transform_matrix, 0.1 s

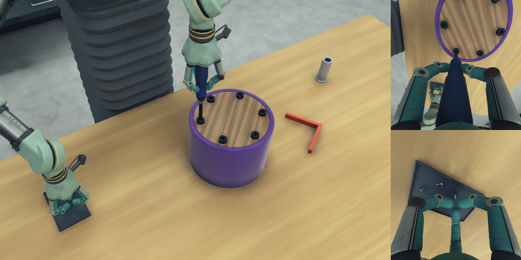R 493 -382 25, 0 0 -100, 100 0 0, 11, tips 0 -14 132, 12 7 132, -12 7 132. L 535 36 338, -1 1 -100, 71 71 0, 22, tips 0 19 145, 18 -10 146, -16 -8 146. Base. Camera 1130 -340 973, -56 34 -76, 51 86 0
right matrix: 0.003 1.000 -0.001 0.493 1.000 -0.003 0.000 -0.382 0.000 -0.001 -1.000 0.025; gripper: 0.011; thumb: 0.000 -0.014 0.132; index: 0.012 0.007 0.132; middle: -0.012 0.007 0.132
left matrix: -0.707 0.708 -0.007 0.535 0.708 0.707 0.007 0.036 0.010 0.000 -1.000 0.338; gripper: 0.022; thumb: 0.000 0.019 0.145; index: 0.018 -0.010 0.146; middle: -0.016 -0.008 0.146
base: 0.000 0.000 0.000

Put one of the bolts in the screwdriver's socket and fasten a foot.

right matrix: 0.003 1.000 0.000 0.492 1.000 -0.003 0.000 -0.382 0.000 0.000 -1.000 0.026; index: 0.011 0.006 0.132
left matrix: -0.707 0.707 -0.010 0.536 0.707 0.707 0.008 0.034 0.013 -0.001 -1.000 0.339; gripper: 0.008; thumb: 0.001 -0.005 0.131; index: -0.011 0.012 0.121; middle: 0.001 0.002 0.136
